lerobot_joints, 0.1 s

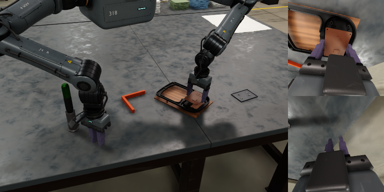R joints 79 57 -108 113 -67 -16 24, 381 -291 91, 0 0 -100, 86 51 0, 22. L joints 72 54 -110 120 -65 -22 -98, 298 246 56, -7 -2 -100, 94 33 -7, 71. Torso joints 456. Base. Camera 1064 -496 758, -71 42 -56, 50 86 0
{"right_j1.pos": 79.1, "right_j2.pos": 56.8, "right_j3.pos": -107.7, "right_j4.pos": 113.1, "right_j5.pos": -67.2, "right_j6.pos": -15.5, "right_j7.pos": 23.7, "right_grip.pos": 24, "left_j1.pos": 71.5, "left_j2.pos": 54.3, "left_j3.pos": -109.6, "left_j4.pos": 120.5, "left_j5.pos": -65.2, "left_j6.pos": -21.9, "left_j7.pos": -98.4, "left_grip.pos": 76, "t1.pos": 455.8, "forward.pos": 0.0, "left.pos": 0.0, "turn_left.pos": 0.0}

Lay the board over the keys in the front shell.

{"right_j1.pos": 79.1, "right_j2.pos": 56.9, "right_j3.pos": -107.7, "right_j4.pos": 113.1, "right_j5.pos": -67.2, "right_j6.pos": -15.6, "right_j7.pos": 23.7, "right_grip.pos": 24, "left_j1.pos": 70.9, "left_j2.pos": 54.0, "left_j3.pos": -109.7, "left_j4.pos": 119.8, "left_j5.pos": -64.6, "left_j6.pos": -22.3, "left_j7.pos": -98.9, "left_grip.pos": 71, "t1.pos": 455.8, "forward.pos": 0.0, "left.pos": 0.0, "turn_left.pos": 0.0}
